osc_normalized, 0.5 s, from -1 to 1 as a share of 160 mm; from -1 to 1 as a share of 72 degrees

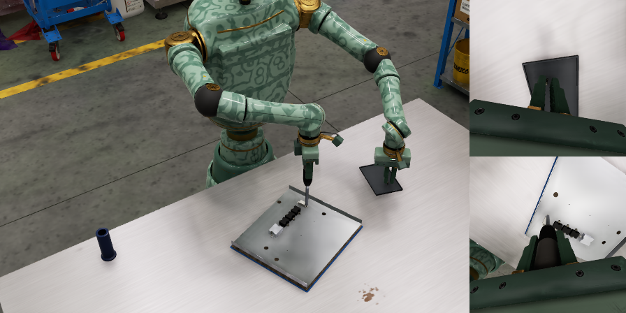R 522 -64 173, -1 1 -100, 86 -51 -1, 29. L 583 230 35, 0 0 -100, -63 -78 0, 9. Base. Camera 1606 -897 1380, -68 36 -64, 51 86 -5

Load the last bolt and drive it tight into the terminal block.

[0.001, -0.005, -0.027, 0.000, 0.000, 0.000, 0.99, 0.000, 0.000, 0.000, 0.000, 0.000, 0.000, 0.82, 0.000, 0.000, 0.000]
